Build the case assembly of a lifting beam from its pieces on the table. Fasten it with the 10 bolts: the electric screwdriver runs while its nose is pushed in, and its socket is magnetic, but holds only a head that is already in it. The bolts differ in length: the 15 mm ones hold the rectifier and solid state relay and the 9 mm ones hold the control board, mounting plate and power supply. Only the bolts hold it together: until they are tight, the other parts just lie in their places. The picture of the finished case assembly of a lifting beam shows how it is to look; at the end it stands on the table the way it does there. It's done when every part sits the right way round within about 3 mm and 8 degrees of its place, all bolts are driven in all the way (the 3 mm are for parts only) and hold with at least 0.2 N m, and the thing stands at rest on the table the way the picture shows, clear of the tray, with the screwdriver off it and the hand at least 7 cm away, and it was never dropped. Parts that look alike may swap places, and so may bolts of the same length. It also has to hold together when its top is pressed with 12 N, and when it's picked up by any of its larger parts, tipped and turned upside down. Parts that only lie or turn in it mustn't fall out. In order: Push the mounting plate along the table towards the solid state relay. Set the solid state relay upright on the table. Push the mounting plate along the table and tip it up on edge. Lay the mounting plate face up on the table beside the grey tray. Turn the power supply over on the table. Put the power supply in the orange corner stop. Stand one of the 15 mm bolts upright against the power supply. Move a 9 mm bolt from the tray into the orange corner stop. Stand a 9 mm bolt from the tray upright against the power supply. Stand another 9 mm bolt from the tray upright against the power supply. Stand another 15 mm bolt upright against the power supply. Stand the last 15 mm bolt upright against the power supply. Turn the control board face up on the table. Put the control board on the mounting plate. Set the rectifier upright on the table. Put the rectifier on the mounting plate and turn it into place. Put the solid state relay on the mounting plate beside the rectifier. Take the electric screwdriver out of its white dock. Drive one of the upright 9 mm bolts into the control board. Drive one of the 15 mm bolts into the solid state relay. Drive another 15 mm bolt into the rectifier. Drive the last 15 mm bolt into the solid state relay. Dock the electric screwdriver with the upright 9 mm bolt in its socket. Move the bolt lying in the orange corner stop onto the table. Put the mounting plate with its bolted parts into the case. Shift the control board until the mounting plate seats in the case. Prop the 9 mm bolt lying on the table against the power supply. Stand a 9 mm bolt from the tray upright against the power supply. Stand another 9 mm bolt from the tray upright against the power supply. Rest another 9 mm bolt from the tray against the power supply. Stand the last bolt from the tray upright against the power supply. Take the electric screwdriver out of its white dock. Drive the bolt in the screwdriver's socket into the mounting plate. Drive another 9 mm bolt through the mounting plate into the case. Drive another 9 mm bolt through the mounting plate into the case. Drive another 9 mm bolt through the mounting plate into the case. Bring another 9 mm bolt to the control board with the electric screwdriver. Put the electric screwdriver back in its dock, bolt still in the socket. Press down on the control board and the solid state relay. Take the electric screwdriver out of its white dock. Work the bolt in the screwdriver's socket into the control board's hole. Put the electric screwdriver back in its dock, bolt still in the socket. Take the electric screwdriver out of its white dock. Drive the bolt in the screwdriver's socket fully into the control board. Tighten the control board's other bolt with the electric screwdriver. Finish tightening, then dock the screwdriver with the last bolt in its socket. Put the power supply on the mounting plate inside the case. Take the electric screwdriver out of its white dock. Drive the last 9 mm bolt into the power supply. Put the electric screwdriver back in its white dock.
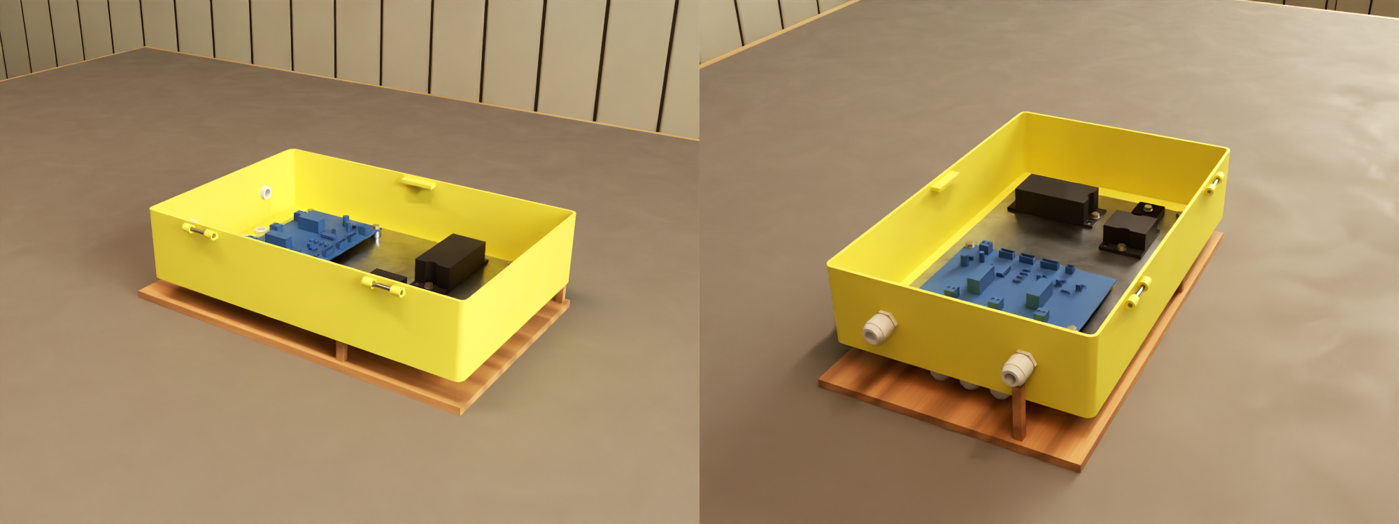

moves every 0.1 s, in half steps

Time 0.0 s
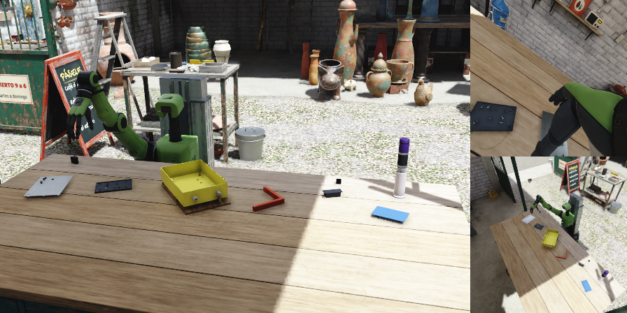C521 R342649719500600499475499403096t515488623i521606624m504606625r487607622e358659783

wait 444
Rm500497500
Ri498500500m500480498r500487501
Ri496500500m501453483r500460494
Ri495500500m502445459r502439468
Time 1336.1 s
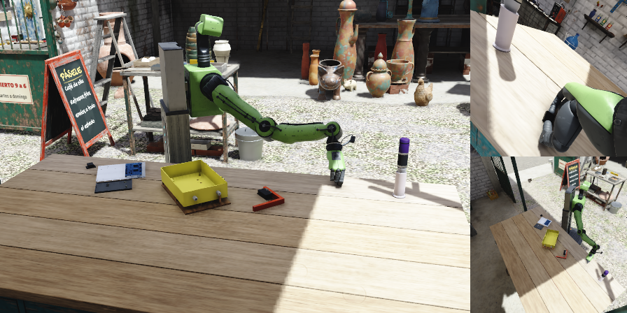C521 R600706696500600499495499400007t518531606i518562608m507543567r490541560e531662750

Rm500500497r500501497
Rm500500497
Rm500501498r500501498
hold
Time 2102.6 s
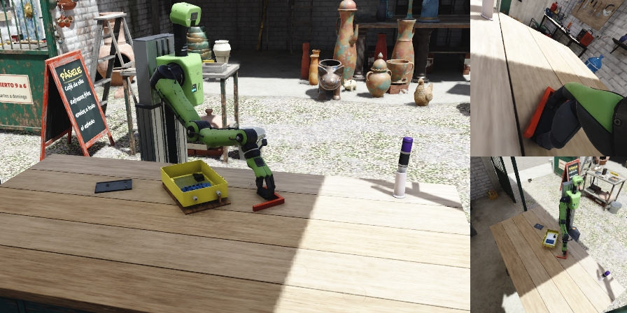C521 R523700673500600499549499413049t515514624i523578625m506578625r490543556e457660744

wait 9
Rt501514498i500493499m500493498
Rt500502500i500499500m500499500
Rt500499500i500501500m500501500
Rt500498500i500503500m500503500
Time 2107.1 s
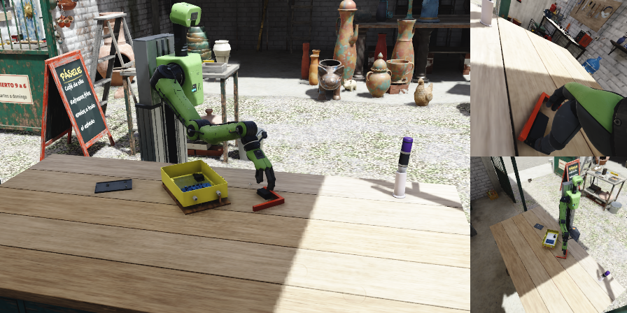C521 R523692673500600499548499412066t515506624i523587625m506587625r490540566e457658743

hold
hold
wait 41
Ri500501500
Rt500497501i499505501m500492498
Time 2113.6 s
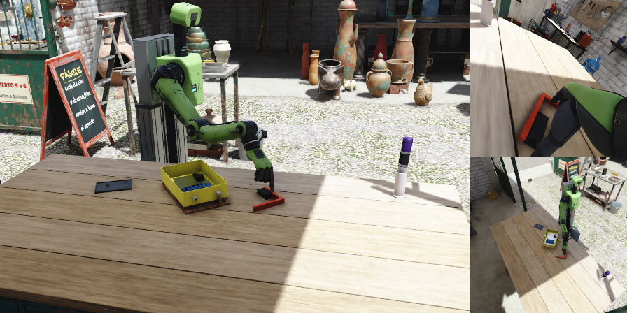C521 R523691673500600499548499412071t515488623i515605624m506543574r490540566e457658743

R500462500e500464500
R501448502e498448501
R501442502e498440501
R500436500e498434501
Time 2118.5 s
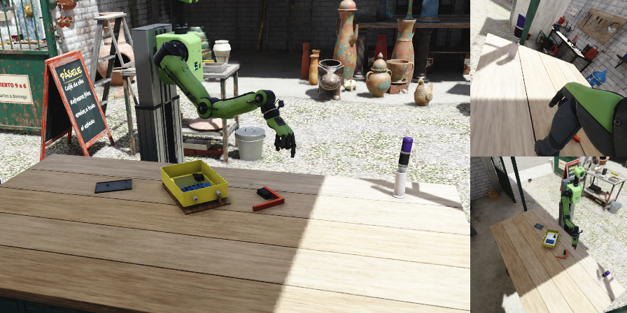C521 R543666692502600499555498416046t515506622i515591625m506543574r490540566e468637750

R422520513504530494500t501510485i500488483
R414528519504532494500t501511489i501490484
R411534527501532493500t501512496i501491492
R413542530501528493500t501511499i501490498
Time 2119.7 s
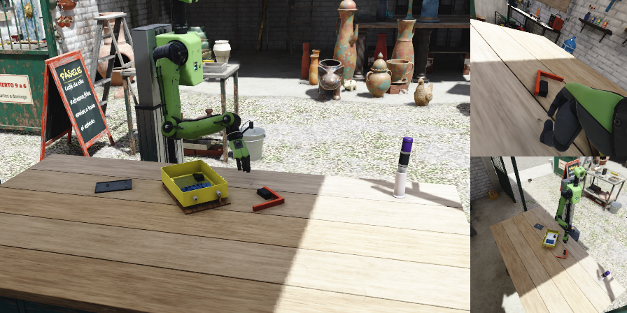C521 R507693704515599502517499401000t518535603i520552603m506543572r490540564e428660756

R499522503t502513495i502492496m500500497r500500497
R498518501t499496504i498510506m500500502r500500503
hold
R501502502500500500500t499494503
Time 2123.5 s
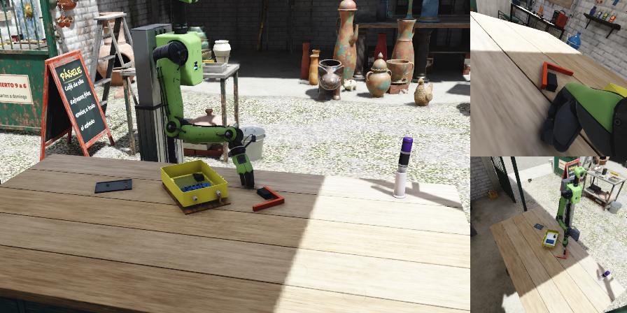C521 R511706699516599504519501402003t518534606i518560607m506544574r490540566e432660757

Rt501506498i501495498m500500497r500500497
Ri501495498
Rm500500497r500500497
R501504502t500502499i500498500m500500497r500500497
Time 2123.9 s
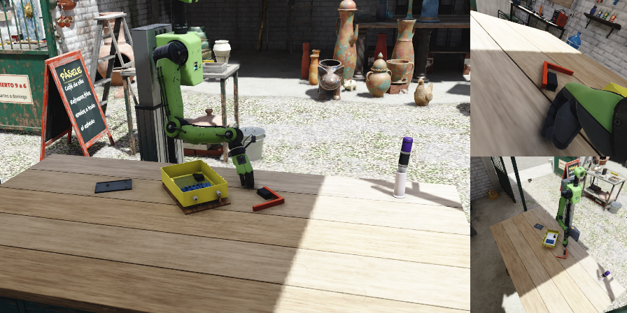C521 R511706699516599504519501402000t519540604i519555605m506544570r490540562e432660757

Ri500498500m500500497
Rt500502499i500498500m500500497r500500497
Rt500500501i500499501m500500497r500501497
Rt500501501m500500497
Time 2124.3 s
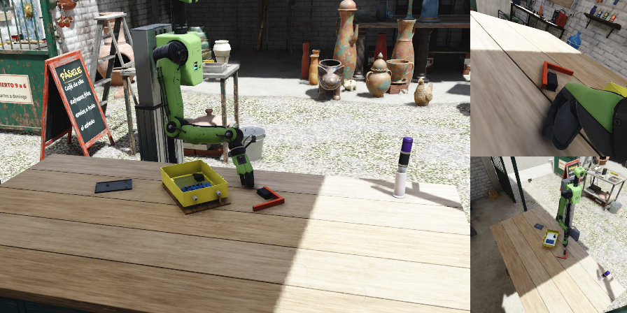C521 R511706699516599504519501402000t519540604i519554605m506544566r490541559e432660757

Ri500498500r500501499
Rt499502500m500501498r500501499
Rt500503499i501496499
Rr500501498
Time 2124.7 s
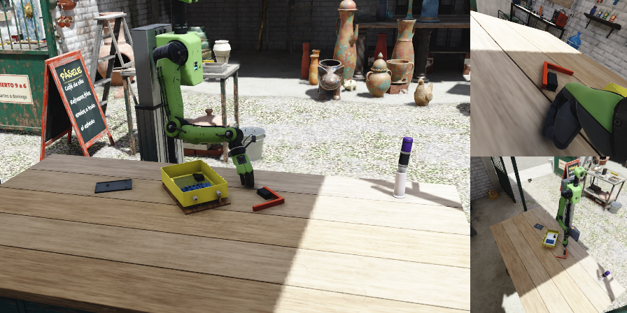C521 R511706699516599504519501402000t518541605i519554606m506545564r490542557e432660757

Rt500504499m500500499
Rr500501499
R500504500t500504498m500500499
hold
R500502500
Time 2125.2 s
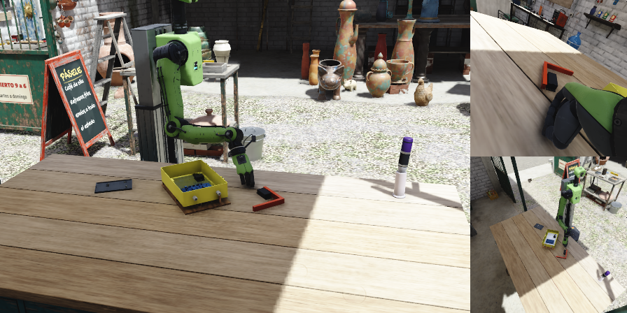C521 R511706699516599504519501402000t518541605i520554606m506545563r490543556e432660757

hold
hold
hold
hold
R500500500
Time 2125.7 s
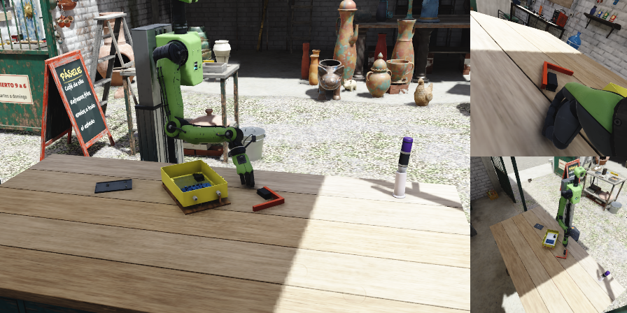C521 R511706699516599504519501402000t518541605i520554606m506545563r490543556e432660757

hold
hold
R501498502i500495498
hold
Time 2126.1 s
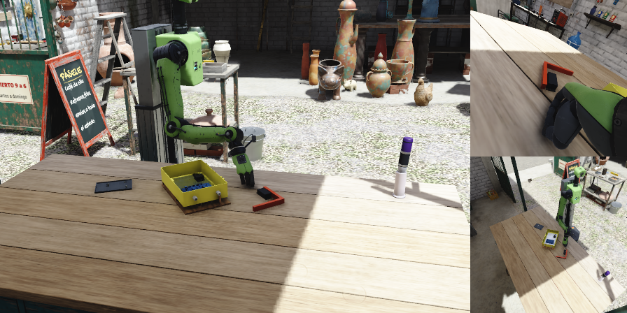C521 R511706699516599504519501402000t518541605i519554607m506545563r490543556e432660757

hold
R500498500
R500496500
R500494500
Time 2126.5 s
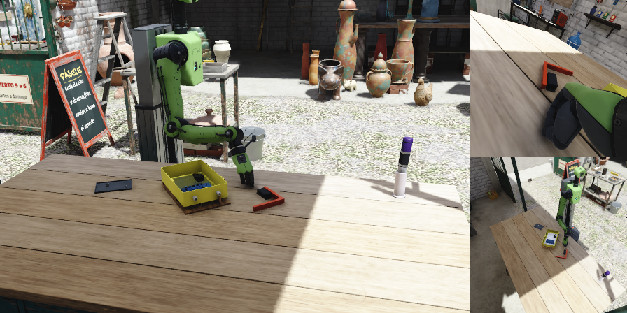C521 R511706699516599504519501402000t518541605i519554607m506545563r490543556e432660757

R500492500
hold
hold
hold
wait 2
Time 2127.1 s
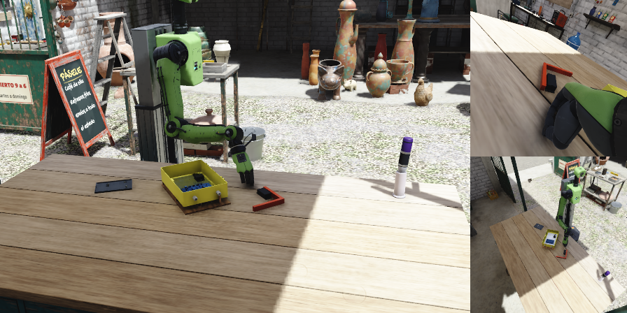C521 R511705699516599504519501402000t518541605i519554607m506545563r490543556e432660757

Rt501504498i501496497
R500496500500502500500t501503499i501497498
R500492500t500502499
R500490500
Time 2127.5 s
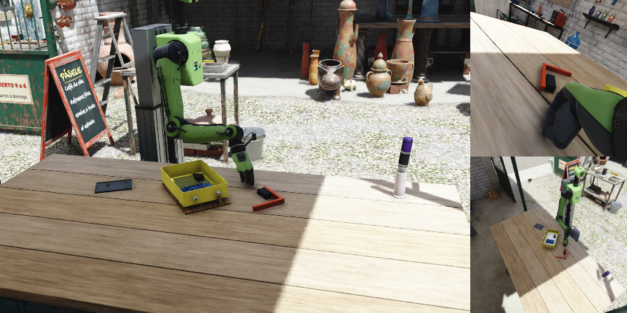C521 R511704699516599504518501402000t518541605i519554607m506545563r490543556e432660757

R500492500i500498498m500500501
Rr500500501
Rt500501500r500499501
Rm500500501
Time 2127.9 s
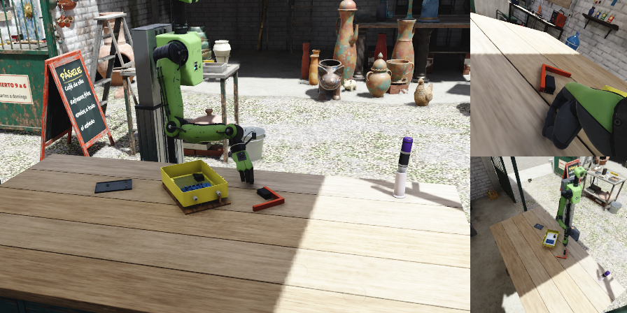C521 R511703699516599504518501402000t518541605i519554607m506545564r490543557e432660757

Rr500499501
Ri500498499m500500502
Rr500500501
hold
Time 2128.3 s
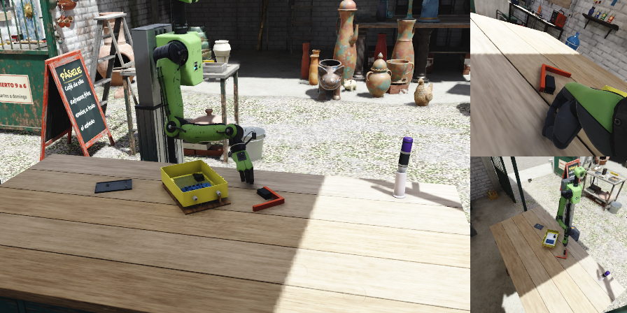C521 R511703699516599504518501402000t518541605i519554607m507545566r490542558e432660757

hold
hold
hold
hold
hold
hold
hold
hold
hold
hold
hold
hold
Rr500500501
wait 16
R500494500
R500488500
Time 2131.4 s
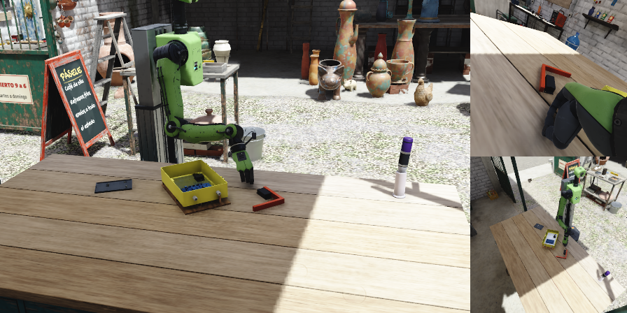C521 R511703699516599504518501402000t518541605i519554607m507545566r490542559e432660757

R500480500498500501500
R500476500
R500472500498502501500
R500470500
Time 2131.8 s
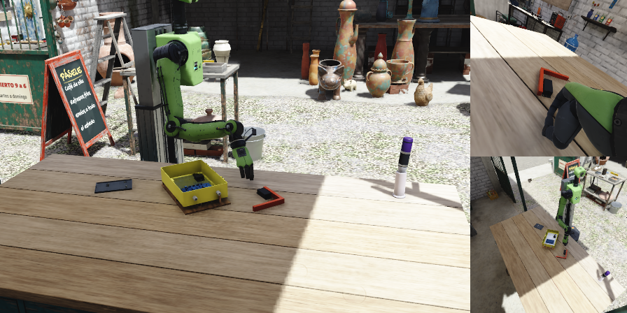C521 R511698699516599502517500402000t518541605i519554607m507545566r490542559e432659756

R500480500
hold
R500500500
hold
hold
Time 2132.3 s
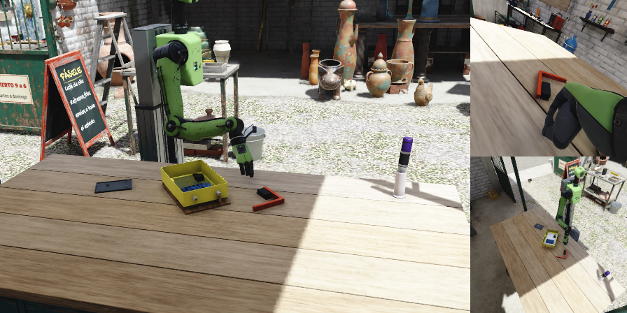C521 R511695699515599502517499401000t518541605i519554607m507545566r490542559e432659755

hold
R506500504500498500500 B500500510
R524498513502494499500 B500500526
R547496529504488498500 B500500543
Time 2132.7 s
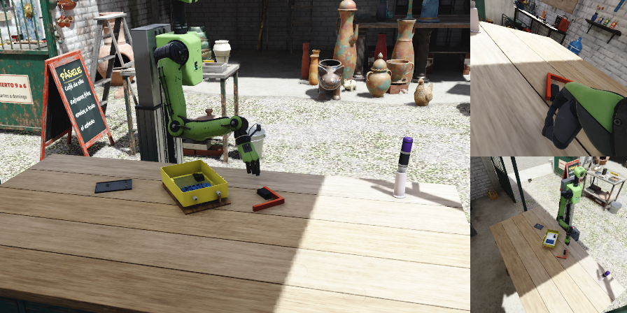C521 R520695705516599504524500403000t518541605i519554607m507545566r490542559e437659756

R557496537504484498500 B500500548
R541498530 B500500541
R504498503500500500500 B500500524
R466502474498510501500 B505500507
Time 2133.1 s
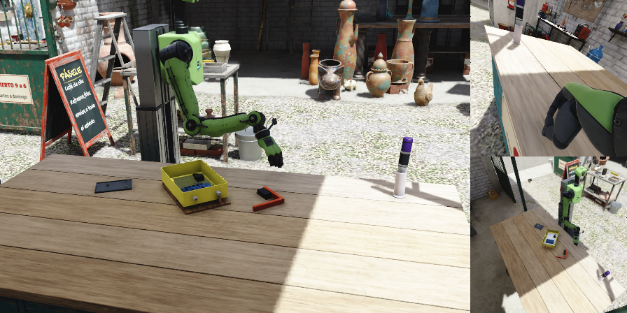C521 R539695720515599508538501407000t518541606i519554607m507545566r490542559e452659762

R450502460496514500500 B516500499
R460504466496512500500 B531500498
R482506480 B544500500
R498506492499504503500 B555500500
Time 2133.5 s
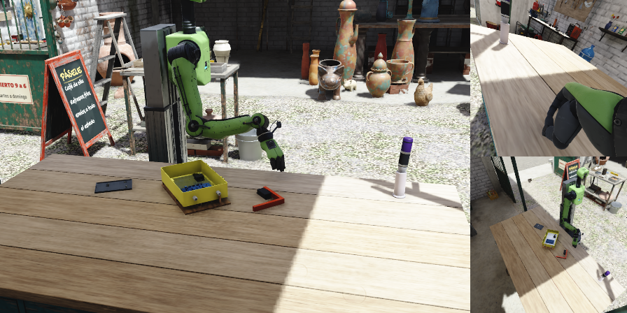C521 R544695710516599504531499405000t518541606i519554607m507545566r490542559e456659755

R501502497 B561500500
B563500500
B560500500
B555500500
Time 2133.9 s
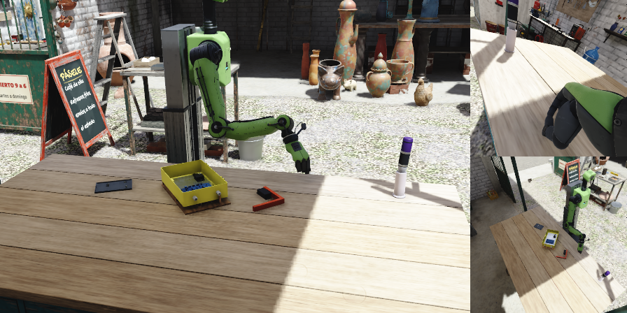C521 R569695703515599504530499405000t518541606i519554607m507545566r490542559e480659748

B545500500
B532500500
B517500500
R494496501 B505500497
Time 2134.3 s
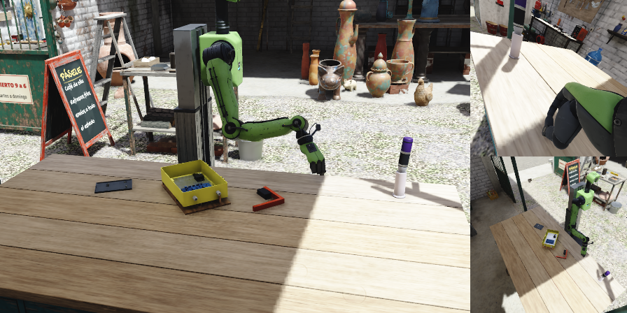C521 R580696700515599504530500405000t518541606i519554607m507545566r490542559e494659744

R490496498 B500500493
R486498493497502499500 B499500491
hold
R502502499500500500500
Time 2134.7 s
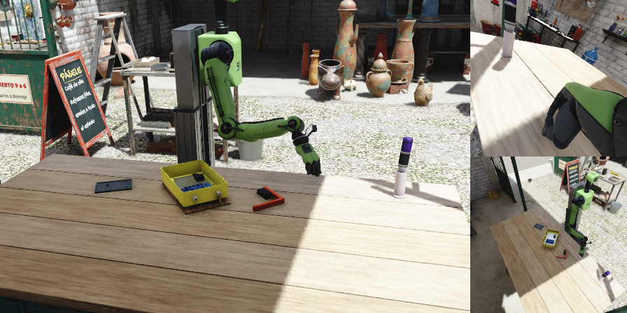C521 R575695697515599503528498404000t518541606i519554607m507545566r490542559e491659743

R510498506
R510498506500498500500
R507498506
hold
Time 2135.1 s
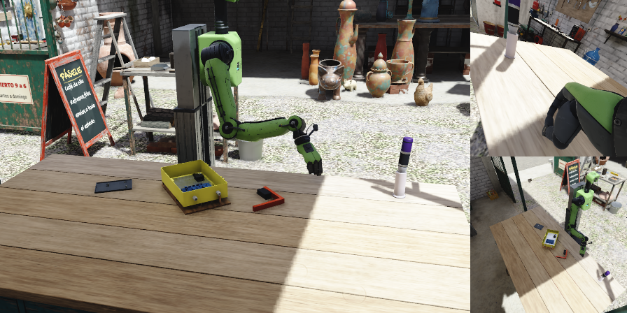C521 R577695698515599504529499404000t518541606i519554607m507545566r490542559e492659744

R501500502500500500500
hold
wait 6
R492498493503506501500
R484496485504516503500
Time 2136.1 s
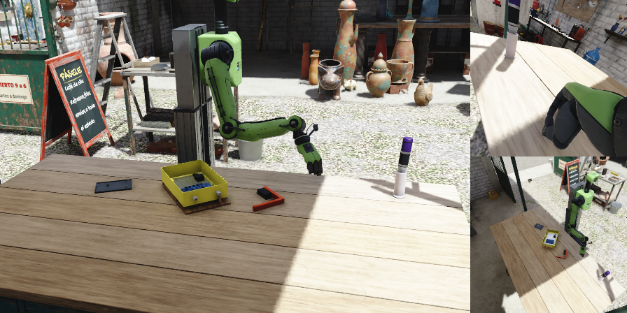C521 R577695698515599504528500404000t518541606i519554607m507545566r490542559e492659744

R475494476506524504500
R469494472507528506500
R462494467508532507500
R458492467506536508500
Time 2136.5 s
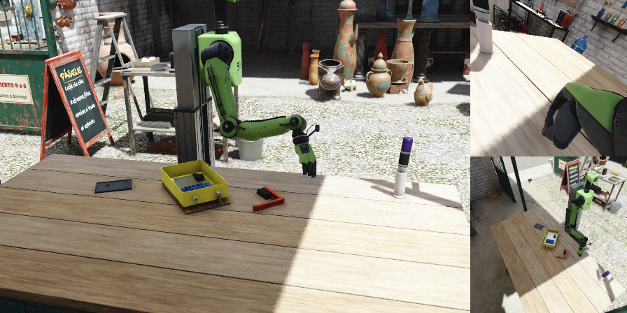C521 R571694692512599506508505400000t518541606i519554607m507545566r490542559e493656740

R456492468505538506500
R456492468505538506500
R454494469503538507500
R452494469503538507500
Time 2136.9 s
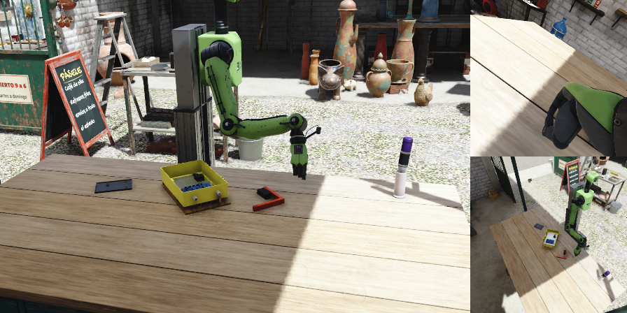C521 R562693685510599507481508402000t518541606i519554607m507545566r490542559e493653736

R453494471502536508500
R453494471501536506500
R451496472501538506500
R450498475499538507500
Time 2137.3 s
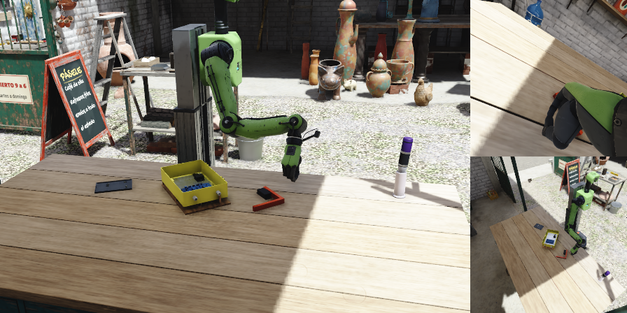C521 R552692679507600506455508411000t518541606i519554607m507545566r490542559e493650733

R449498476499538507500
R449498476499538507500
R450500479497538508500
R451502481496536506500
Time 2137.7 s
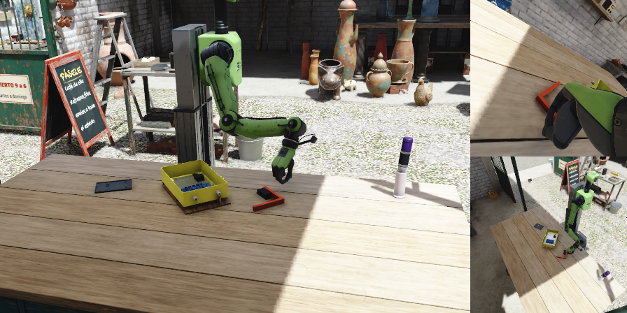C521 R542692674503600503433505426000t518541606i519554607m507545566r490542559e493647730

R452504483496534506500
R456506486496532506500
R464508488496526506500
R469512490497522504500
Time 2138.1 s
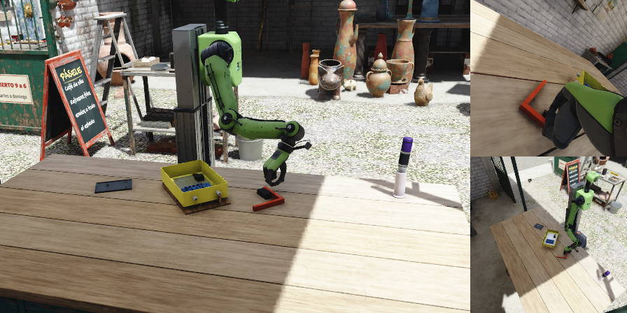C521 R534693671500600501419500442000t518541606i519554607m507545566r490542559e493646728

R477514493497516504500
R485516496499510503500
R491518500
R496518502500502500500
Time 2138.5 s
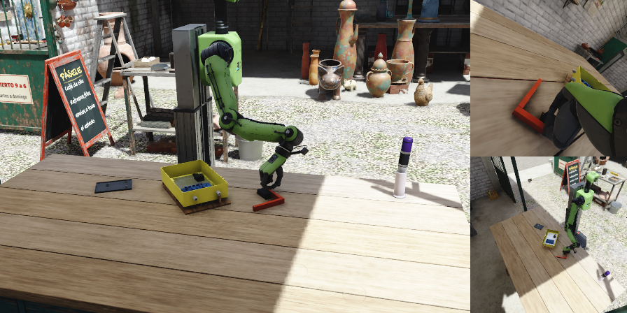C521 R530697669498600500413498450000t518541606i519554607m507545566r490542559e493646728

hold
R500504500
hold
hold
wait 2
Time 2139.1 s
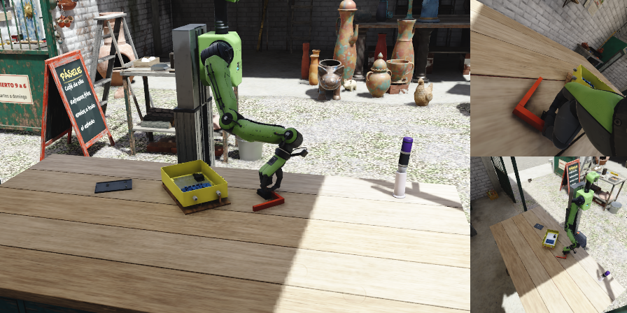C521 R529699670498600500413498451000t518541606i519554607m507545566r490542559e493646728

hold
hold
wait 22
R500498500
R500490500
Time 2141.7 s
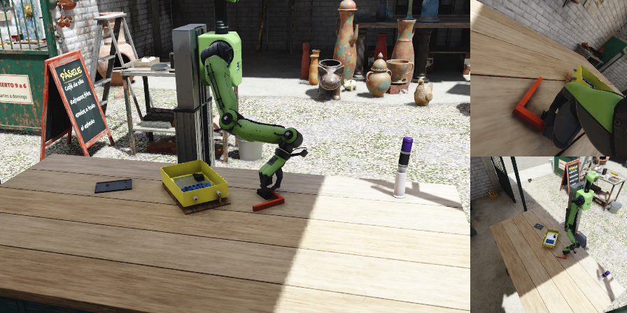C521 R529699670498600500413498451000t518541606i519554607m507545566r490542559e493646728

R500480500
R500470500498500501500
R500462500496500502500
R500458500494494501500
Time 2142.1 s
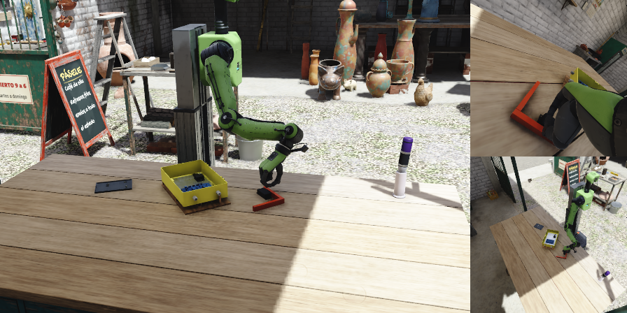C521 R529693669498600498413497451000t518541606i519554607m507545566r490542559e492645727

R500458500488488499500
R498456501483484497500
R498452501478482495500
R499448503477480493500
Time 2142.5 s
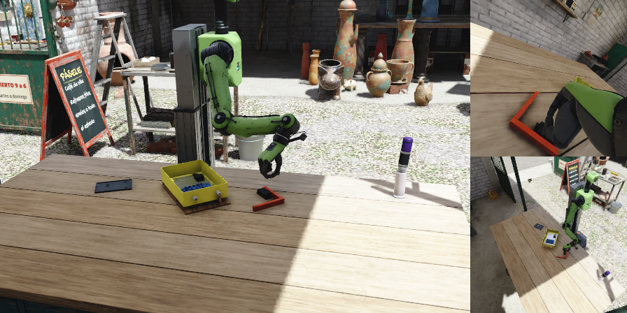C521 R529683669501599487419493442000t518541606i519554607m507545566r490542559e485645726

R499448503478482495500
R499450503480484496500
R500454500482486495500
R500460500485490496500
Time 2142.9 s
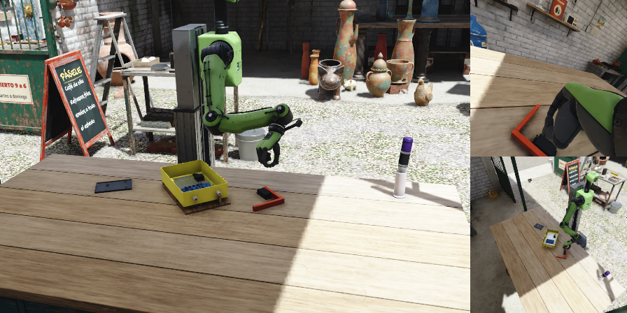C521 R529673669507596472426486435000t518541606i519554607m507545566r490542559e476643723

R500468500489492496500
R501482502
R502492499498498501500
hold
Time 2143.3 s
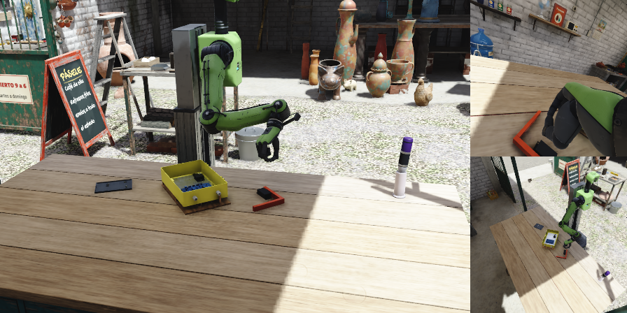C521 R530668669509594468428484433000t518541606i519554607m507545566r490542559e473641722

R500500500500500500500
hold
B500500499
R495500498 B500500493
R486502493498504501500 B500500483
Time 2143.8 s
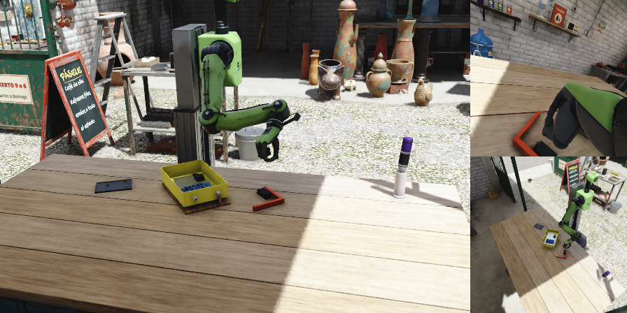C521 R529668668509594468428484433000t518541606i519554607m507545566r490542559e472641722

R473504489495508504500 B500500470
R463506487495512504500 B500500460
R460506486496514506500 B500500450
R461506488496512506500 B500500441
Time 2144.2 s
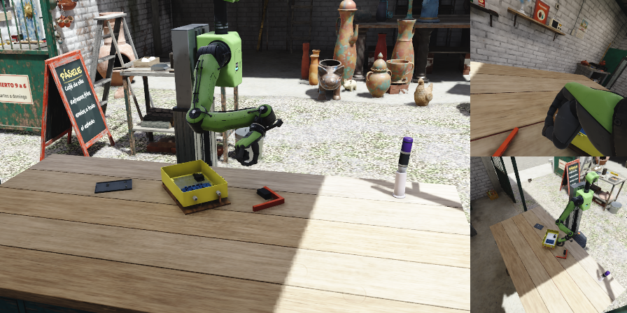C521 R504670661499593464417479448000t518541606i519554607m507545566r490542559e458640722

R463506491496510506500 B500500434
R465506492496510506500 B500500427
R469506495496510506500 B500500422
R474504497497508504500 B500500419
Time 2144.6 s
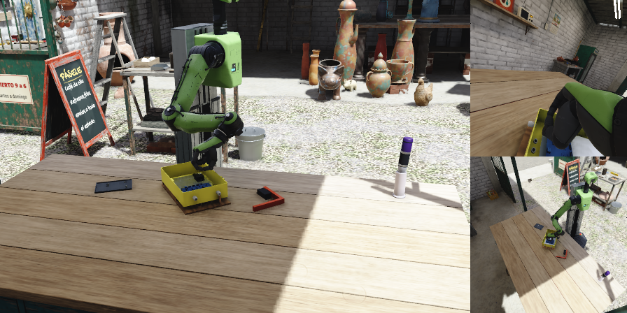C521 R460671657485592464407474473000t518541606i519554607m507545566r490542559e432638727

R482502500497506504500 B500500418
R487502502 B500500416
R492502502 B500500417
R498500501 B500500421
